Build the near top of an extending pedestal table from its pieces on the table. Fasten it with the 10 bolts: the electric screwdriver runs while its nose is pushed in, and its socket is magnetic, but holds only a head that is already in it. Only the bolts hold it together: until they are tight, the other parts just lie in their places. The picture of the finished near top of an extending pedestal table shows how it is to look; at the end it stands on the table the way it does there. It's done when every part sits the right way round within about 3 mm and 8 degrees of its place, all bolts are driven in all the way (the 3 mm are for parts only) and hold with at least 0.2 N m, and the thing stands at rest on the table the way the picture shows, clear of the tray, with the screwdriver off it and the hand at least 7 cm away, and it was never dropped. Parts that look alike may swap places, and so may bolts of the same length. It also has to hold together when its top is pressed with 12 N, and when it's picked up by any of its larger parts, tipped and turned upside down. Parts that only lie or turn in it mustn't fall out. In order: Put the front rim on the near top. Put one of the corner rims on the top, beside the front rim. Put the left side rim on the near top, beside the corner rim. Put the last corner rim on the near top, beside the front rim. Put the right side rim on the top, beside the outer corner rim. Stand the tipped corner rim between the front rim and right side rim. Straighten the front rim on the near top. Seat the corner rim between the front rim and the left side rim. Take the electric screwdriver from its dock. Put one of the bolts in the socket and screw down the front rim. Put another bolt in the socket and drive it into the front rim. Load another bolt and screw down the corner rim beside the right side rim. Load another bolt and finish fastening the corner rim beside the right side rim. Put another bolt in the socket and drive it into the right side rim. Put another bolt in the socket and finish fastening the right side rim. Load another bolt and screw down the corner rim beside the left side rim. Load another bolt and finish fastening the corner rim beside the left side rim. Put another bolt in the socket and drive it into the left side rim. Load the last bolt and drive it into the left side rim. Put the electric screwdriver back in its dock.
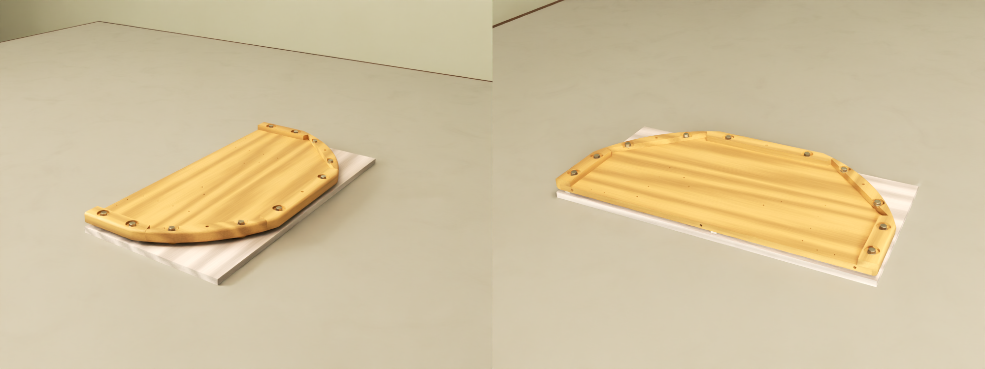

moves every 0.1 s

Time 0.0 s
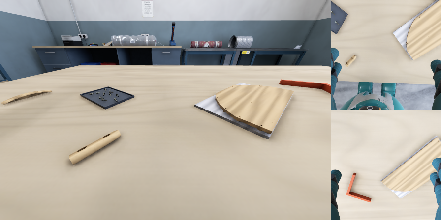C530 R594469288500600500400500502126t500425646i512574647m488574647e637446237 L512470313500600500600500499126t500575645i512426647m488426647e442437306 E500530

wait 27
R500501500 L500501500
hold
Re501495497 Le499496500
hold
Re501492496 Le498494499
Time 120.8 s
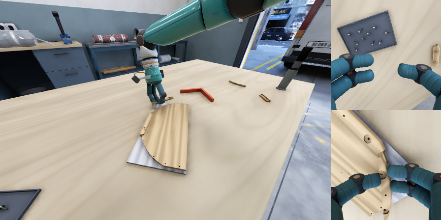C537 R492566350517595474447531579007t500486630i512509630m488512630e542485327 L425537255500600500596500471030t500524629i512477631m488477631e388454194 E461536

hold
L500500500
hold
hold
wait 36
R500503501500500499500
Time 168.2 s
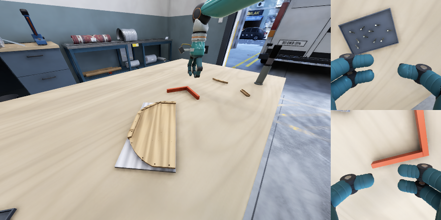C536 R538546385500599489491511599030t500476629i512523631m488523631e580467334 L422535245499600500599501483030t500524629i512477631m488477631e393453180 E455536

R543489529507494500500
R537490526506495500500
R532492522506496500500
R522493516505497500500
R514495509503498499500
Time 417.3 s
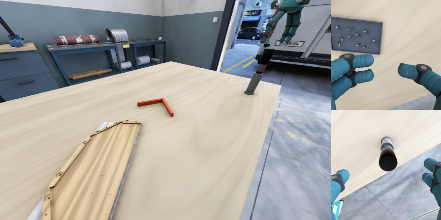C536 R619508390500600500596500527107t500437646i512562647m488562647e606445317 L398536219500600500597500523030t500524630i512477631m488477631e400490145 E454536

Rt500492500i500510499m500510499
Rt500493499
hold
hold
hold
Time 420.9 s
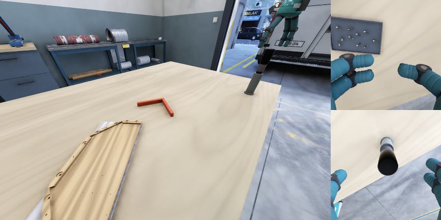C536 R619513390500600500596500528109t500436646i512562647m488562647e606446317 L398536219500600500597500523030t500524630i512477631m488477631e400490145 E454536

R501531500t500507500i500489500m500489500
R501534500t500505500i500489500m500488500
R501535499t500505500i500489500m500488500
R501532499t500506499i500489500m500488500
R501526500t500508499i500489500m500488500
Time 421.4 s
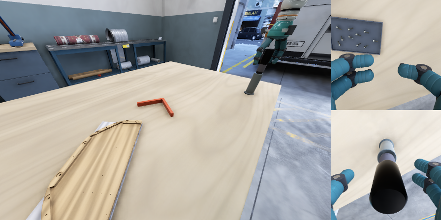C536 R619531390500600499596500528083t500445646i512547647m488545647e604451320 L398536219500600500597500523030t500524630i512477631m488477631e400490145 E454536

R501519500t500509500i500488500m500488500
R500514500t500509500i500488500m500489500
R500508499t500509500i500495500m500495500
Rt500509500i500495500m500496500
R500501500t500511500i500497500
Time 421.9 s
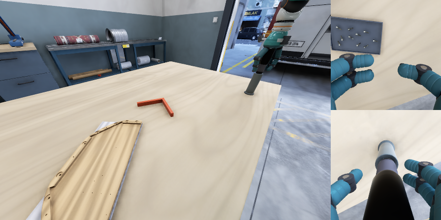C536 R620538389500600500596500527058t500458646i512534647m488533647e603454321 L398536219500600500597500523030t500524630i512477631m488477631e400490145 E454536

Rt500503499i500495499m500496499
R499500500t500513497i500487497m500488497
Rt500524494i500479495m500480495
Rt500526493i500480495m500480495
R500501500t500496502i500508502m500508502
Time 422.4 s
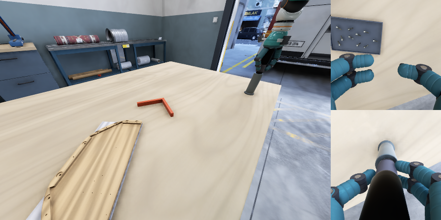C536 R619538390500600500596500527021t500480642i512520644m488516643e603454321 L398536219500600500597500523030t500524630i512477631m488477631e400490145 E454536

Rt500488504i500513503m500515504
Rt500486504i500514503m500517504
R500501500t500494501i500506501m500508501
R500501500t500499500i500501500m500502500
R500502500t500502499i500497499m500497499
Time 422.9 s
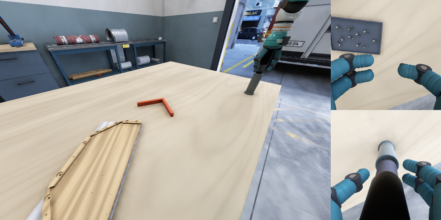C536 R619538390500600500596500528047t500468646i512532647m488532647e603454321 L398536219500600500597500523030t500524630i512477631m488477631e400490145 E454536

R500503500t500505499i500496499m500496499
Rt500514497i500489498m500489498
R501502500t500522494i500483496m500483496
R501503500t500521493i500483496m500483496
R500503500t500493503i500504502m500504502
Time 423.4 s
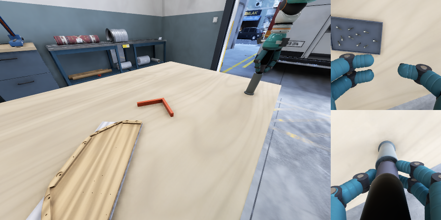C536 R619540390500600500596500527021t500481643i512521645m488517644e603455322 L398536219500600500597500523030t500524630i512477631m488477631e400490145 E454536

R501503500t500489503i500506502m500510503
Rt500488503i500507502m500511503
Rt500494501i500504501m500505501
Rt500499500i500501500m500501500
Rt500502500i500497500m500497500
Rt500511500i500489500m500489500
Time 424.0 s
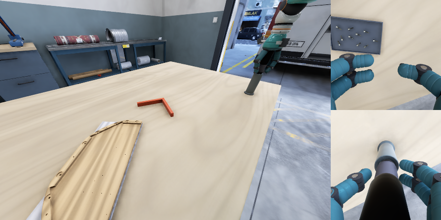C536 R620540390500600500596500527038t500471646i512527647m488527647e603455322 L398536219500600500597500523030t500524630i512477631m488477631e400490145 E454536

Rt500512500i500488500m500488500
Rt500504499i500498499m500498499
Rt500509496i500492497m500493497
Rt500520490i500482492m500486493
Rt500530484i500474489m500477490
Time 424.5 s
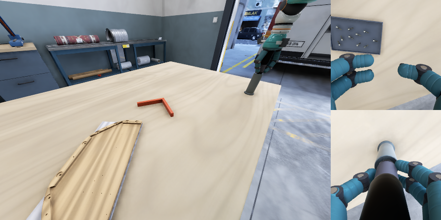C536 R620540390500600500596500527020t500480644i512520647m488516645e603455322 L398536219500600500597500523030t500524630i512477631m488477631e400490145 E454536

Rm500480491
Rt500529485i500474489
R499503500m500481492
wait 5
Re511511494
hold
R500504500500501500500m500480491
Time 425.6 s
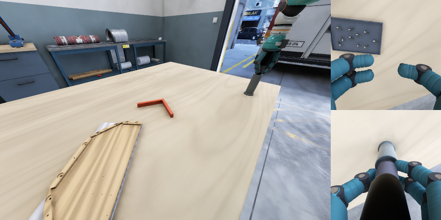C536 R622539391500600500596500527018t500482644i512519646m488514645e608457322 L400535221499600501597501523030t500524630i512477631m488477631e402489147 E454536

R500503500
hold
hold
hold
Rt500528486
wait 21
Rm500480490
hold
hold
hold
hold
hold
hold
hold
hold
hold
hold
hold
hold
hold
hold
hold
hold
hold
hold
Rt500527486
hold
hold
Rt500515494i500486495m500489496
R499502501t500501500i500499500m500499500
R499501501t500499500i500501500m500501500
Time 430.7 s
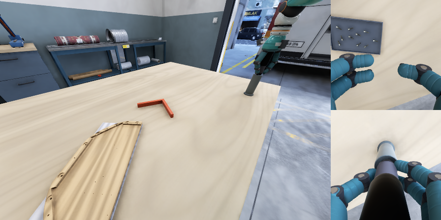C536 R622539391501600500596499527020t500480645i512520647m488515645e608457322 L400536221500600500597500523030t500524630i512477631m488477631e403489148 E454536

R499500502t500498500i500503500m500503500
Rt500497500i500504500m500503500
R499501502t500492500i500508500m500511500
R499501502t500490500i500508500m500514501
R499502501t500493501m500514501
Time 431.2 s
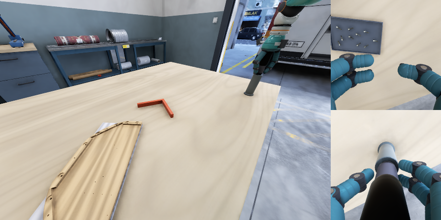C536 R622539392500600500596500527032t500474645i512526647m488521646e608458322 L400536221500600500597500523030t500524630i512477631m488477631e402489147 E454536

Rm500507501
Rt500499500m500502500
Rm500499500
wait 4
R500502501
R500503501t500502500i500498500m500498500
R500503500t500505499i500496499m500497499
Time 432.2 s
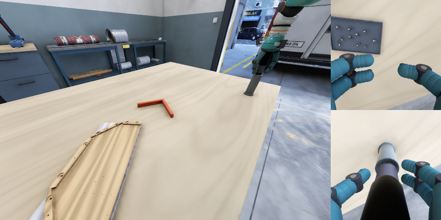C536 R622539392500600500596500527044t500469645i512530647m488530646e608458322 L400536221500600500597500523030t500524630i512477631m488477631e403489148 E454536

Rt500512497i500490497m500491498
Rt500518495i500485496m500486497
Rt500499501i500500501m500499501
R500503500
Rt500498502i500502502m500501502
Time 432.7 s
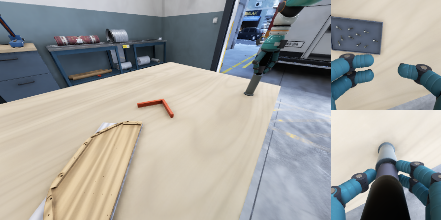C536 R622539392500600500596500527030t500476644i512523646m488523646e608458322 L400536221500600500597500523030t500524630i512477631m488477631e403489148 E454536

Rt500515496i500489497m500489497
Rt500528488i500478492m500479492
R500500500t500530485i500475490m500476490
Rt500528485m500477491
Rt500527486
Rm500479492
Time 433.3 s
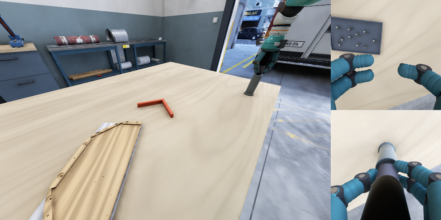C536 R622539392500600500596500527019t500482644i512519645m488518645e608458322 L400536221500600500597500523030t500524630i512477631m488477631e402489147 E454536

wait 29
R500499501
R501494500i500479492 L499500500500504500500
R501486500 L498500501500510500500
R500473501m500478491 L496500503500520500500
R499461501 L494501505500530500500
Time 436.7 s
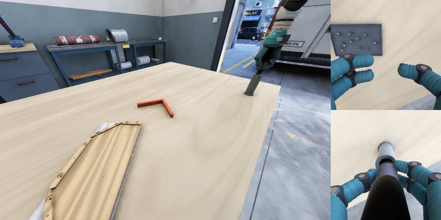C536 R622535392501600500596500527019t500482644i512519645m488518645e608455321 L399536221500600500599500512030t500524630i512477631m488477631e402489148 E454536

R500454501 L493501506500537500500
R500451501 L493501506500542500500
R498453499500498500500m500479491 L493500506500544500500
R493459496500494500500 L493500506500543500500
R478474490499482502500 L492499506500542500500
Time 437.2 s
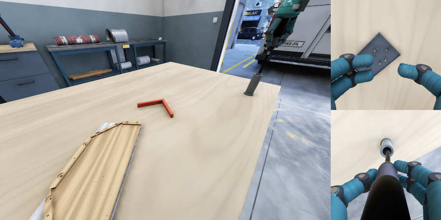C536 R621509392501600500595499531019t500482644i512519646m488518645e609446318 L395536225500600500575500434030t500524630i512477631m488477631e401487151 E454536

R462491485498469503500i500478491 L492500506500541500500
R454498482498462503500 L493500506500536500500
R452498481498461504500 L495500504500529500500
R451497480498461505500 L497499503500521500500
R451498479498461505500 L499499501500513500500
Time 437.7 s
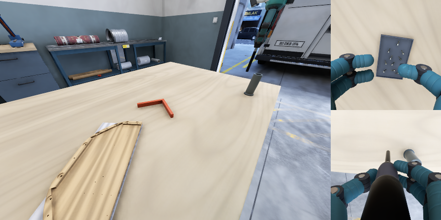C536 R596506382496600496554506584019t500482644i512519646m488518645e612437312 L392535228500600499524499403030t500524630i512477631m488477631e400485154 E454536

R450500479499461505500 L499499501500506500500
R450500480500461506500 L499500500
R449500481500461507500
R449501481500461507500
R450502482500462507500
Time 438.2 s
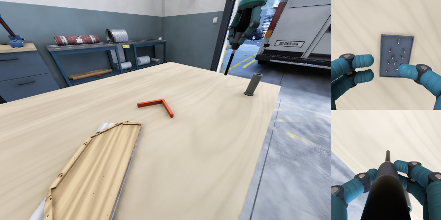C536 R571506372491599491488508599019t500482644i512519646m488518645e611438313 L392535228500600499519499402030t500524630i512477631m488477631e399485155 E454536

R451502482501462507500
R452501482502462508500
R453500482502462509500 L500500500
R452498481502461509500
R452497480502462509500e483514516
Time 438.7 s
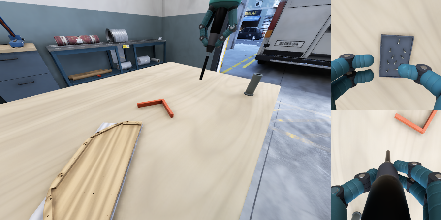C536 R544507362486598485424499565019t500482644i512518646m488518645e605445321 L392535228500600499519499402030t500524630i512477631m488477631e399485155 E454536

R451499481503462510500 Le500499499
R451502481503462510500
R452495483505463511500e477514515
R450510480504462509500
R448502481505463511500
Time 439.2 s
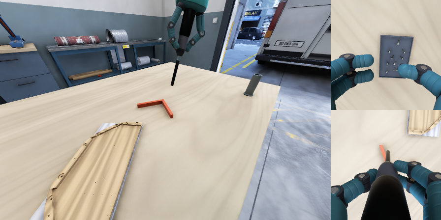C536 R513509350481596479403478489019t500482644i512518645m488518645e592455331 L392536228500600499519499402030t500524630i512477631m488477631e400485155 E454536

R449500479505463512500
R451498479506463513500
R451498480506463513500
R452499481506464513500
R453499482507464513500e461512506
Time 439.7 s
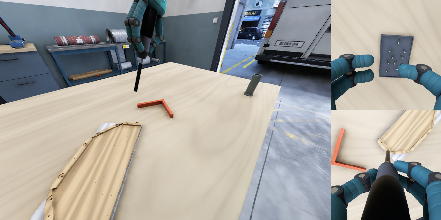C536 R486509339476593473441464427019t500482644i512518645m488518645e571466337 L392536228500600499519499402030t500524630i512477631m488477631e400485155 E454536

R452500481507463513500
R451501480507464514500
R452499480508465515500
R453499480509465515500
R459501483508469513500e464505495
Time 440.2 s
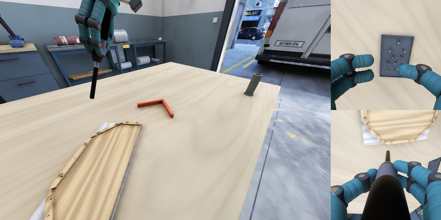C536 R459508328472591469511471405019t500482644i512518646m488518645e547472337 L392535228500600499519499402030t500524630i512477631m488477631e399485155 E454536

R466502486506475511500
R476501490504483508500
R485499494503489506500
R493499497502495503500
R498499499501499501500
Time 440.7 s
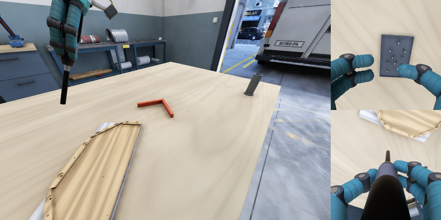C536 R447509323470589466543481412019t500482644i512518646m488518645e537473334 L392535228500600499519500402030t500524630i512477631m488477631e399484155 E454536

hold
hold
hold
hold
B500504500
B501511500
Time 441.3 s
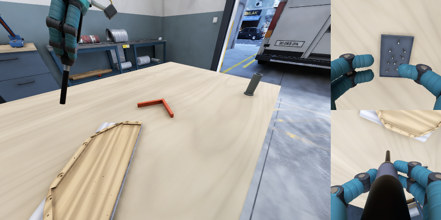C536 R446509323469589467543482411019t500482644i512518646m488518645e537473334 L392535228500600499519499402030t500524630i512477631m488477631e399484154 E454536

B501519500
B501525500
B502528500
R500499499 B502526500
B501520500
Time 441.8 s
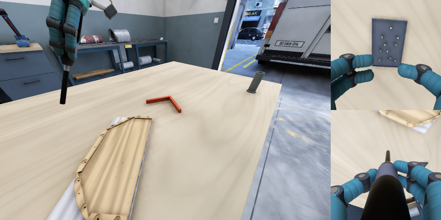C537 R443510320469589467543482411019t500482644i512518646m488518645e534475331 L388537225500600500519500402030t500524630i512477631m488477631e396486151 E454536

B500511500
hold
hold
hold
hold
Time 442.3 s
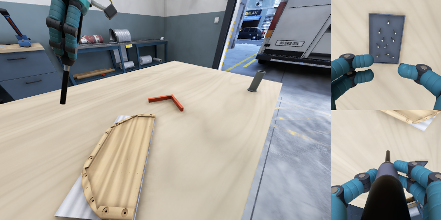C536 R444514323469589467543482411019t500482644i512518646m488518645e534478334 L389540228500600499519499402030t500524630i512477631m488477631e397489154 E454536

hold
hold
hold
hold
hold
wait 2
